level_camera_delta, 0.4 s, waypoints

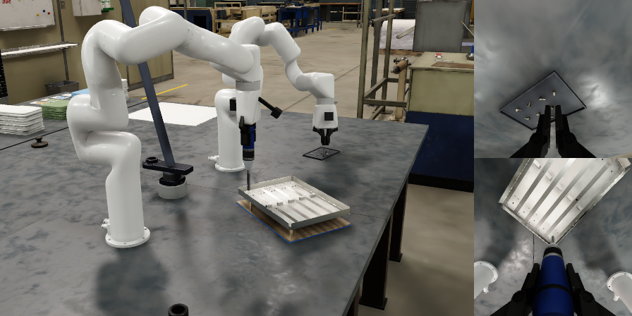R 30 436 1500, 0 100 0, -36 0 -93, 38. L 375 618 2057, 1 97 -24, 98 4 17, 7. Camera 1432, 0 32 95, 100 1 0

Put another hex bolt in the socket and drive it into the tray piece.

R500499500500500500464 L501516502500499499502
